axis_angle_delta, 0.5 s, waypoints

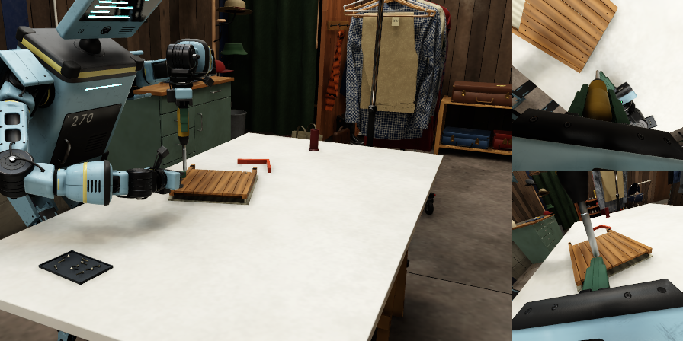R 507 -52 872, -3 99 -16, 100 3 0, 0. L 507 -36 1018, 0 1 -100, 65 -76 -1, 34. Base. Camera 1361 -1259 1328, -43 86 -29, 89 45 2

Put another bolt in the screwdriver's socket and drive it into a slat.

right position: 0.1 -1.9 0.3
left position: 0.0 0.0 0.1; gripper: 2.5
base: 0.0 0.0 0.0
